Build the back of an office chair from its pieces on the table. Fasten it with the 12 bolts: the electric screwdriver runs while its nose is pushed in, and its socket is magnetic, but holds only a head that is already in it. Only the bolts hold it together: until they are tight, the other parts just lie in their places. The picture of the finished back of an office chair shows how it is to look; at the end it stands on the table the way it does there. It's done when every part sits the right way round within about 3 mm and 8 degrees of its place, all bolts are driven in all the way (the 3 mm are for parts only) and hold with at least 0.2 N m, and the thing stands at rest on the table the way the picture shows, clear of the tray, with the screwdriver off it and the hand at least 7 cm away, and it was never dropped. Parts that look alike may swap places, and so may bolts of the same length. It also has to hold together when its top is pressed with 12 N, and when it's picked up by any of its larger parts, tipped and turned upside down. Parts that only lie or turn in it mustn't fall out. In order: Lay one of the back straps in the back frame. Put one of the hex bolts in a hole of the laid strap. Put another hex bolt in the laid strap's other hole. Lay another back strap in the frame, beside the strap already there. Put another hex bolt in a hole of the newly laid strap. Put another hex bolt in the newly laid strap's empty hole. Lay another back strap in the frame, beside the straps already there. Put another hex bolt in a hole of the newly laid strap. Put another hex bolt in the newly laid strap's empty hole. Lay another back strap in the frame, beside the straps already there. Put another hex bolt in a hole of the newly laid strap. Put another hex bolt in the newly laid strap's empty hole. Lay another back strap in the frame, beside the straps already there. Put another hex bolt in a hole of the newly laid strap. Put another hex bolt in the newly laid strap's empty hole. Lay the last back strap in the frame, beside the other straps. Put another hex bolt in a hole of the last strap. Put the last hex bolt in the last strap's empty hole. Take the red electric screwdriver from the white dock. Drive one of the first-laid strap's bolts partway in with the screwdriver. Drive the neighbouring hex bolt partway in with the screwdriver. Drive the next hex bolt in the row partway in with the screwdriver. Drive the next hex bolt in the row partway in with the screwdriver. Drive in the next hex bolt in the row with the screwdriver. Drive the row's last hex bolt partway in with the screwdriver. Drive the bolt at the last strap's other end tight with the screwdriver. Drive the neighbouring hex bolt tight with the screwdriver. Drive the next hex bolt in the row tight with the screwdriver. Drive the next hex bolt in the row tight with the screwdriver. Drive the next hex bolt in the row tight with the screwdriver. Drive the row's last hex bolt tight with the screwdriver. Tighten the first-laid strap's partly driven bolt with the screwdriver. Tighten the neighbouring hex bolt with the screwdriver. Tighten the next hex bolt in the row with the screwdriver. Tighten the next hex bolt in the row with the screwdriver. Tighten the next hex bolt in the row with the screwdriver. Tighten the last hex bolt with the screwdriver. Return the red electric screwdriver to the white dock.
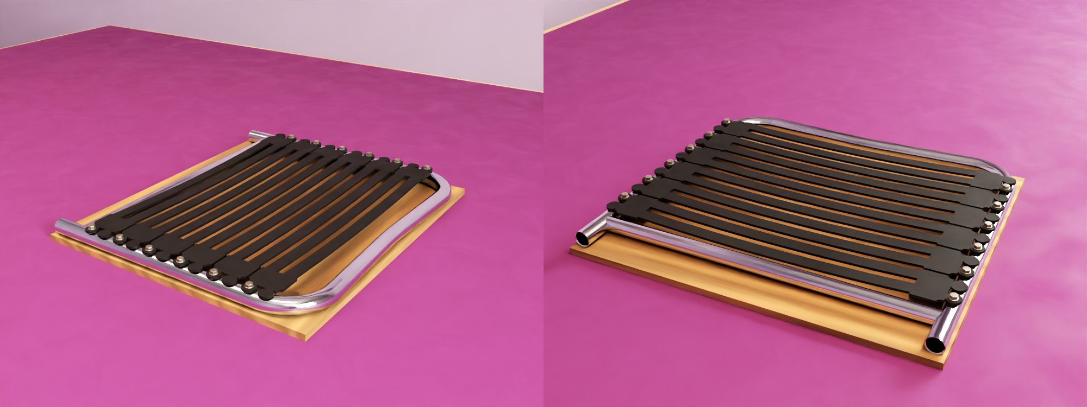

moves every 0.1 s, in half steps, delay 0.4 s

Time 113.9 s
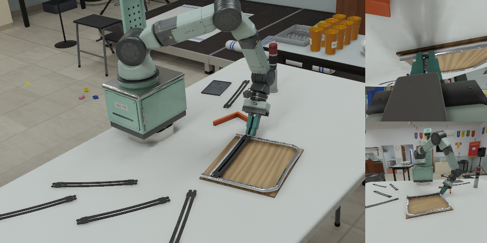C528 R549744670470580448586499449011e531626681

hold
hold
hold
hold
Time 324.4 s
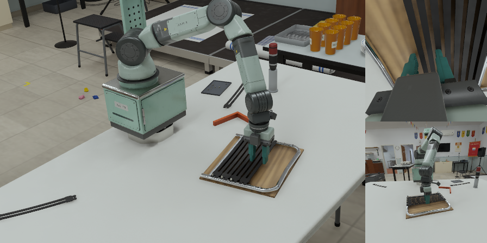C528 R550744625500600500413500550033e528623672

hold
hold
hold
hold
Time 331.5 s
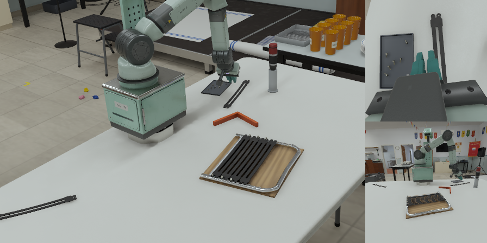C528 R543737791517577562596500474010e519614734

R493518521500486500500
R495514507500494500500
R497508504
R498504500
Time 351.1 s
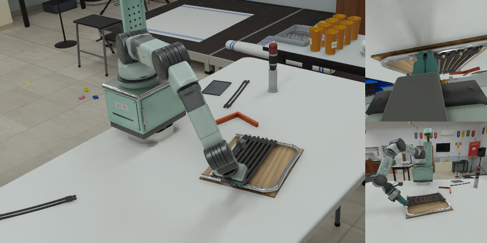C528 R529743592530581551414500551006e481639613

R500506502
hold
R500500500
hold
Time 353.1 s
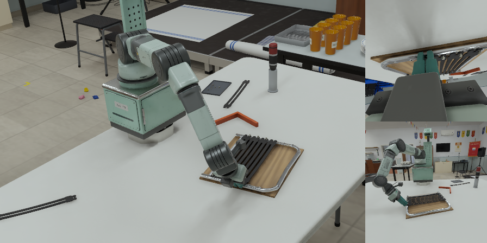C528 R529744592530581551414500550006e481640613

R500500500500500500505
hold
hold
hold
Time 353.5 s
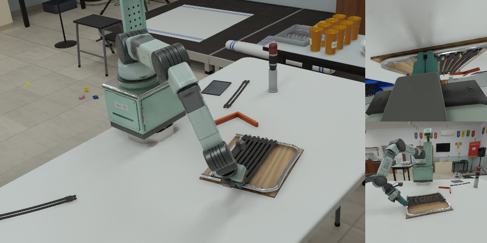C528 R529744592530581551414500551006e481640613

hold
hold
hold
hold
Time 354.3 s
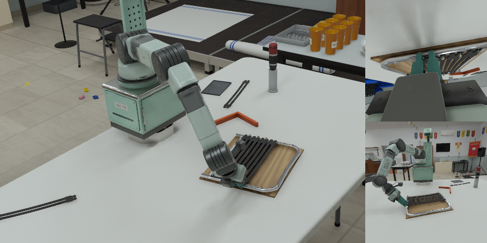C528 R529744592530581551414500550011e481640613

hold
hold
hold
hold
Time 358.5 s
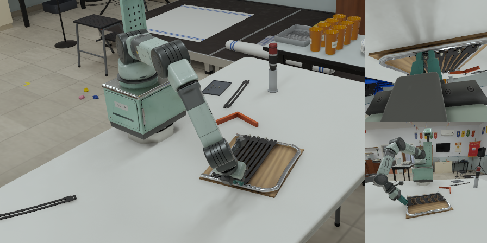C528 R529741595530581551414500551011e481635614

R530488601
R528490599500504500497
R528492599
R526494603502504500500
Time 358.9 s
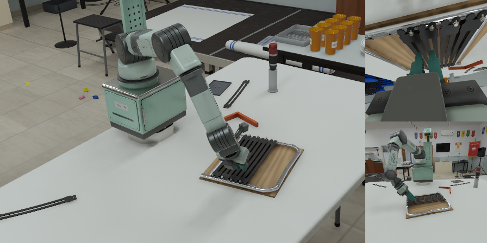C528 R534737609531581550415500553015e483626617

R523496604502504500500
R520498604500504500500
R520498604500504500500
R519498608500504502500
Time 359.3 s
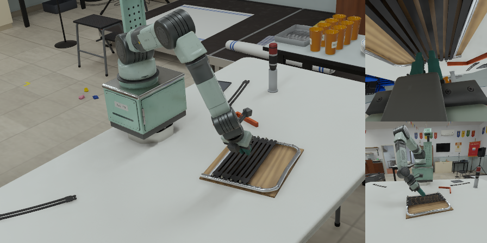C528 R540735631533581549416501555012e486617623

R517498605498504502500
R517498607496504501500
R513498607493504505500
R510500600491502509500
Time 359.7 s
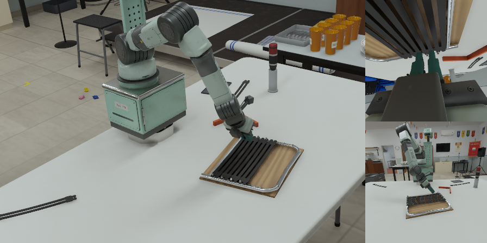C528 R545735656534581548419500558012e490613627

R506502602486504512500
R500504599482504516500
R498504599477504517500
R498502601475504519500
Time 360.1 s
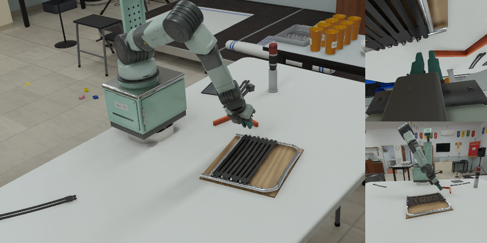C528 R548734675533584544420500560012e493614629

R496502596475504519500
R498502599475504519500e566466659
R496502598477504519500e550488632
R490502600477504521500
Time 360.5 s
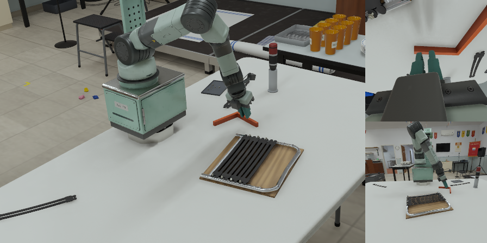C528 R548735697524592530422500562012e506612642

R485502603477504521500
R483502603477504521500
R481502604477504521500
R479502604477504523500
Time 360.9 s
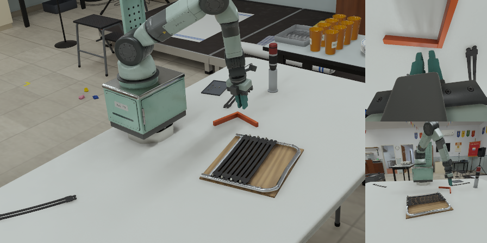C528 R547736720509599511424500565012e522607677

R477502602475504523500
R478504596477504521500
R474504595477504521500
R472504599477504523500
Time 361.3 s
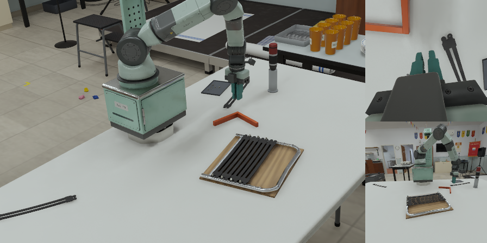C528 R543736739496600495425500567012e527613690

R472504597477504523500
R472506599477504523500
R468508596477504521500
R466510594477502521500
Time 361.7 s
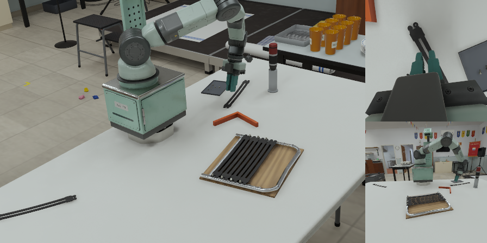C528 R538737760480595478427500569012e531625711

R470512581481502520500
R477518565484504516500
R488520543488502510500
R494520525495500505500
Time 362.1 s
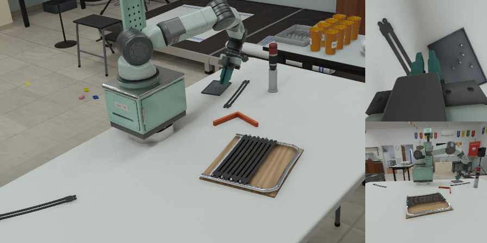C528 R532738780464586464429500571012e528642734

R499518510498500502500
R502512502
R500508500
hold
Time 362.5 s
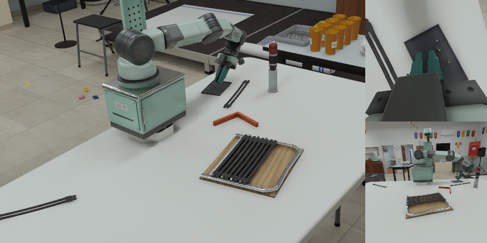C528 R527741793454577455430500572012e518661753

hold
hold
hold
hold
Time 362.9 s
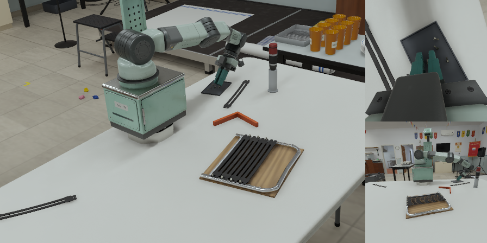C528 R527743793454576455430500572012e515666756

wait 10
R502506502
R504514503
R502518500
R502512500
hold
hold
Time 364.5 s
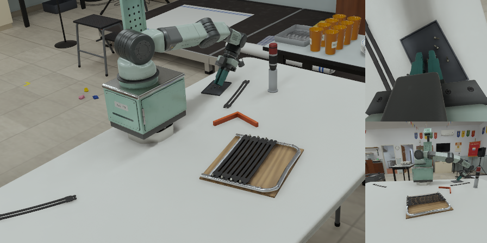C528 R527744793454576455430500572012e514667756

hold
hold
hold
hold
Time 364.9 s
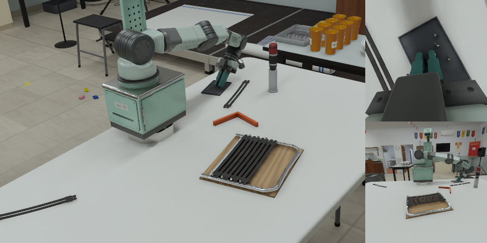C528 R528746793454576455430501572012e513670757

R500502500
R500504500
hold
hold
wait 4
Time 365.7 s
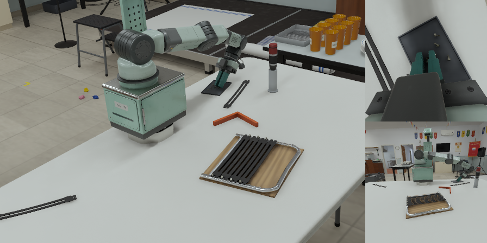C528 R528747793454576455430500572012e513670757

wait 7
R498502500500502500494
hold
hold
hold
hold
R500502498500500500497
hold
hold
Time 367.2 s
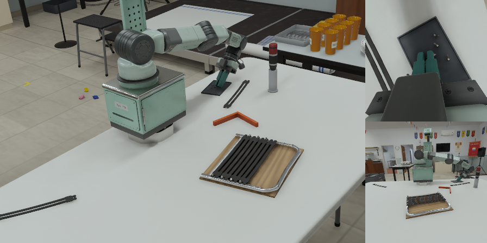C528 R527747794453576455431500572006e513670757

hold
hold
hold
hold
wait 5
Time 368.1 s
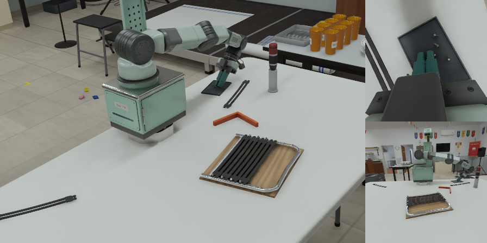C528 R527747793453576456431500573006e513670757

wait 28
R500500500
R500494500
R500482500500498498500
R507464497501496494500
R511446492502494488500
R521428483501490480500
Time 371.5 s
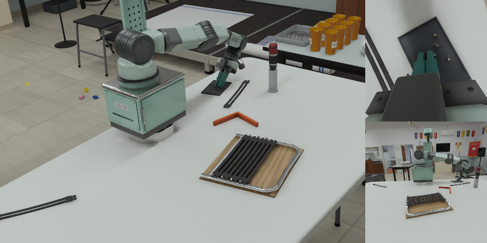C528 R527746793453576455431500572006e513670757

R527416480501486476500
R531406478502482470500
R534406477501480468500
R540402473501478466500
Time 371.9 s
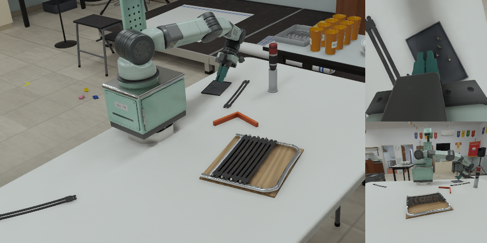C528 R529738792460579454429504570006e517660754

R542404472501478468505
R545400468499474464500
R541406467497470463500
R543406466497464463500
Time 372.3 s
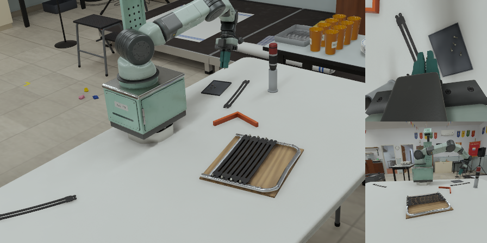C528 R536719787485586452423520560007e520636747

R545412466497462465500
R546422464495460467500
R546432462493458467500
R548444460491456466500
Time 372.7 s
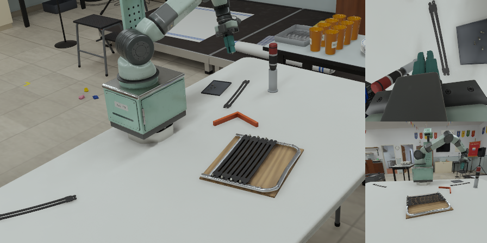C528 R546696780522585452420544540006e513608738

R546456462488454470500
R542468462486454472500
R540476463484452473500
R537486465481452475500
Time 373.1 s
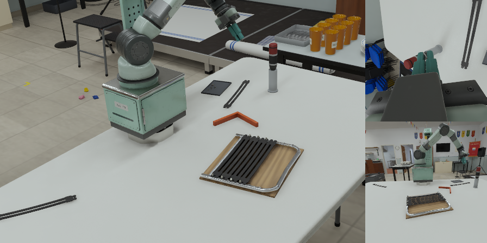C528 R555682773552575460424562517006e507596731

R535490465479450479500
R529494464479450481500
R528494462476450482500
R525494463474450484500
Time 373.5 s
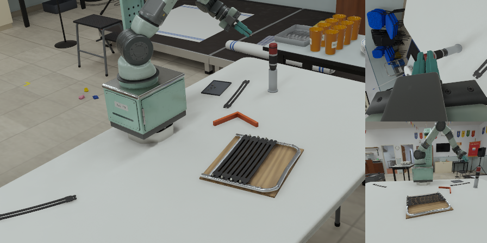C528 R564676765577558475437577485006e501587723

R526496461471450488500
R524498459471452492500
R523498451470452496500
R522500447471452502500
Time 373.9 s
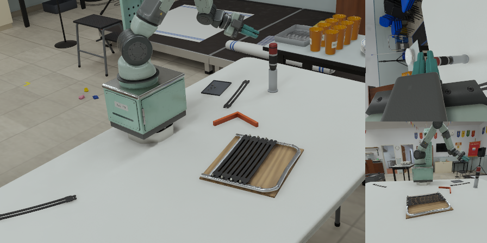C528 R570674757590544497460578453006e499582716

R523504439471454508500
R522506428471454516500
R519504422475458523500
R515506423478464527500
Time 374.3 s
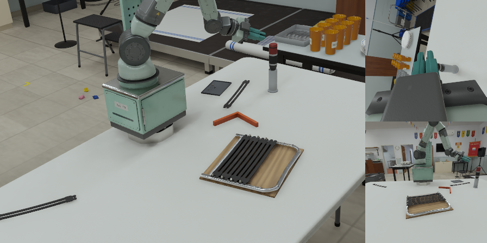C528 R575674748589542519485567427006e498580706

R513508425480468529500
R508508426483472532500
R507506422485474532500
R506506416486474530500
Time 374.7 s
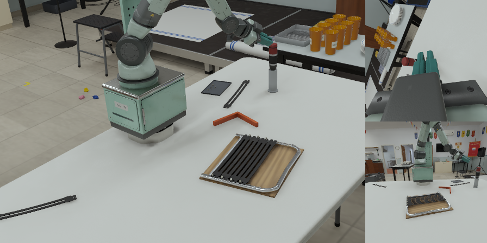C528 R579675732574558536503550414006e494577689

R502512415483470532500
R496522413481466534500
R492534414477462533500
R489546420473460531500
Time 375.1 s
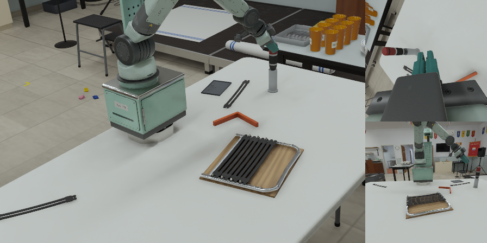C528 R581677714547578540512540409006e494588655

R489558434470458526500
R490568440466458523500
R490576446462458523500
R489580448463458521500e554542530
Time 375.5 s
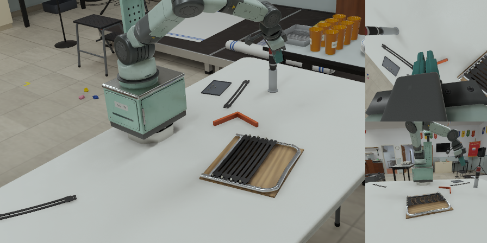C528 R580682698521591536526531408006e497600644

R487584448463458521500
R487584450463462521500
R487584450462464523500
R489590448460464523500
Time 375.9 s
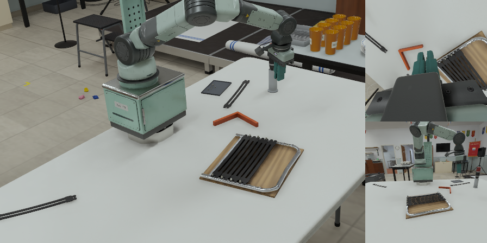C528 R578696685497599516549515414006e507609647

R491592450462468523500e550564544
R491594452462470523500
R490592456465472521500
R491578466471476516500
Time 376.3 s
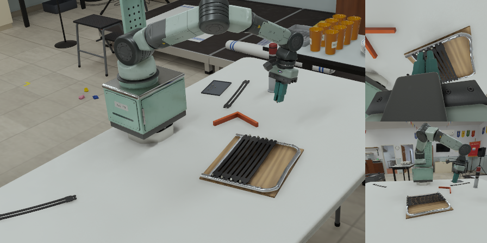C528 R576714673480597487569504428006e518618654

R493562477478482513500
R496544485485488508500
R497528493
R500514498
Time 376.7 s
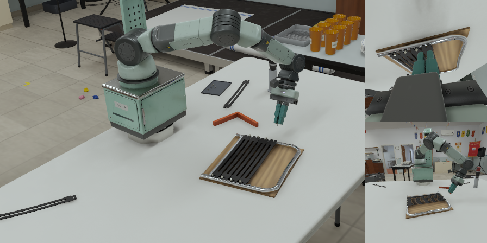C528 R573735662471585456584500445006e530636665

R502506500
hold
hold
hold
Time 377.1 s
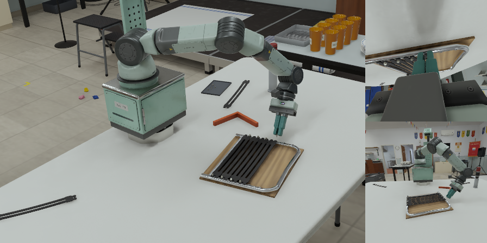C528 R573741660470580448586500450006e532641668

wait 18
R495504493
R490510486
R486512482
R492508487
hold
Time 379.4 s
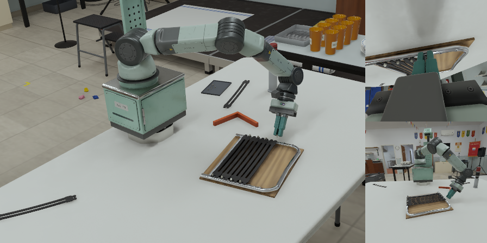C528 R573742660470581449586500450006e532642668

hold
hold
hold
hold
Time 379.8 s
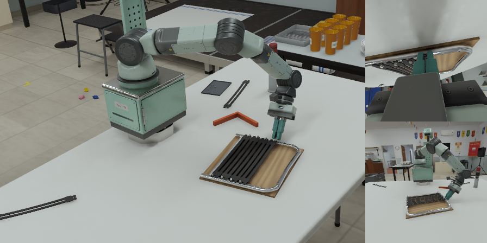C528 R571743657470581449586500450006e531642666

hold
hold
hold
hold
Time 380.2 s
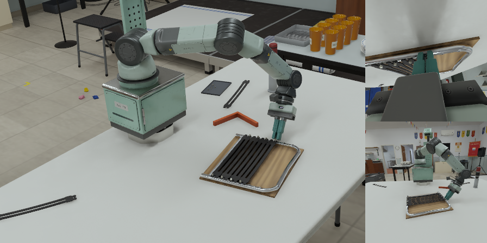C528 R571743657470580449586500450006e531642666

hold
hold
hold
hold
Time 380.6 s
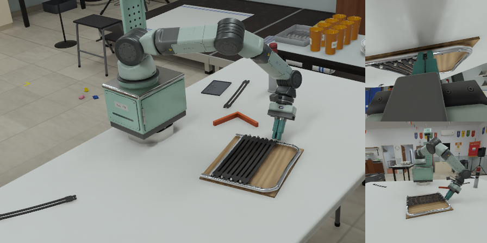C528 R571743657470580449586500450006e531642666

hold
R500502500
R500506500
Re499510494
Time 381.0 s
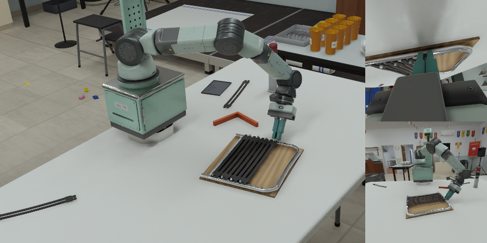C528 R571743657470581449586500450006e531642666

hold
R500502498
hold
R500500500
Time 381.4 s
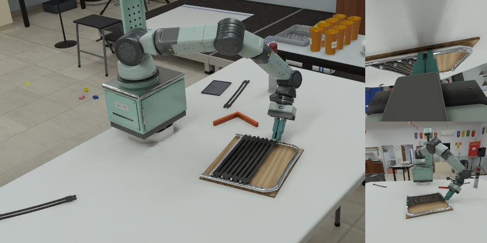C528 R571744657470580449586500450006e531643666

hold
hold
hold
hold
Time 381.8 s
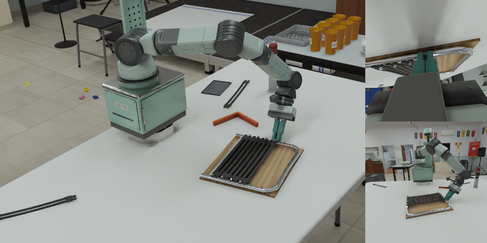C528 R571744657470581449586500450006e531643665

hold
hold
hold
hold
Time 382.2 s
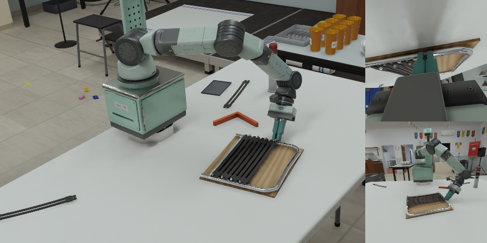C528 R571744657470581449586500450006e531643665

R500500500500500500514
R500500500500500500505
hold
hold
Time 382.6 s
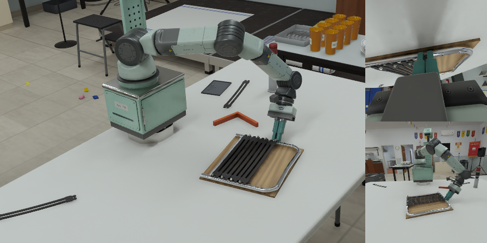C528 R571744657470581449586500450006e531643665

hold
hold
hold
hold
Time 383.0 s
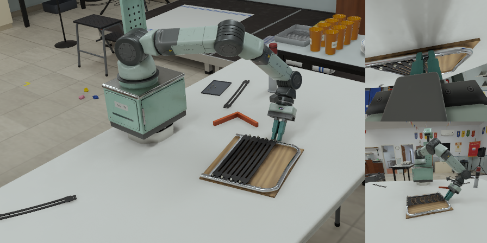C528 R571744657470581449586500450011e531643665

hold
hold
hold
hold
